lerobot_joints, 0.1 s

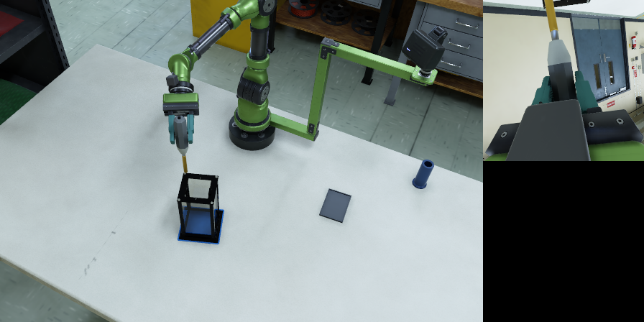R joints 3 -13 -20 122 55 55 70, 409 -17 351, 78 45 -42, -50 87 0, 37. Camera 1149 536 1326, -58 -29 -76, -46 89 1
{"j1.pos": 2.9, "j2.pos": -12.6, "j3.pos": -20.0, "j4.pos": 122.1, "j5.pos": 55.0, "j6.pos": 54.8, "j7.pos": 70.5, "grip.pos": 39}

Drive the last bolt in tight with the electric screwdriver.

{"j1.pos": 3.0, "j2.pos": -12.4, "j3.pos": -20.3, "j4.pos": 121.8, "j5.pos": 54.9, "j6.pos": 55.2, "j7.pos": 70.2, "grip.pos": 28}
